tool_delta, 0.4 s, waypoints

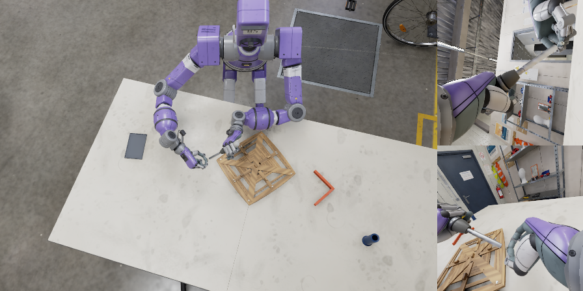R -110 1580 608, 80 58 13, 16 0 -99, 0, tips 18 41 106, 20 53 108, 7 45 65, -10 43 58. L 25 1483 574, 30 22 -93, 64 67 37, 0, tips 35 -64 102, 20 -39 67, 6 -37 66, -10 -35 60. Base. Camera 1689, -3 92 40, 100 3 0

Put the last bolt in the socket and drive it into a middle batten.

R501499500500500500501t500502499i500499500m500500499r500500499 L493501501500500500500t499500500i501492492m499493493r499493493 B500500500
